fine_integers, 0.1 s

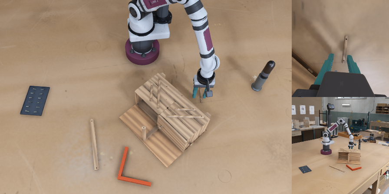R 302 221 26, 0 0 -100, 16 99 0, 35. Camera 879 -82 1090, -49 5 -87, 13 99 -1
30202,22096,2566,-2459,-31292,-26,3508

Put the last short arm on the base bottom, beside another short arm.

31698,22809,2466,-2455,-31323,-58,3003
